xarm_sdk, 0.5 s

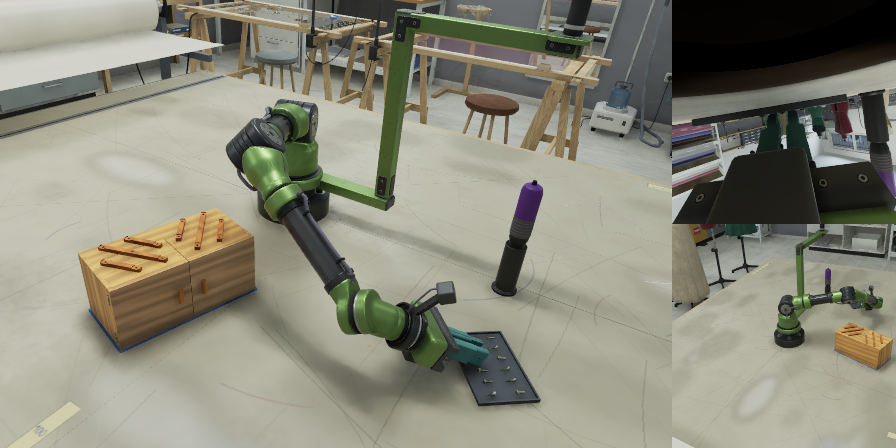R 244 521 785, -60 67 -45, -74 -67 0, 11. Camera 879 607 1348, -75 -42 -51, -52 85 6
arm.set_servo_cartesian([243.8, 521.4, 785.1, -179.5, 63.3, -47.6])
arm.set_gripper_position(99)

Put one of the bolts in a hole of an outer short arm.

arm.set_servo_cartesian([244.2, 520.4, 780.6, -179.5, 63.3, -47.6])
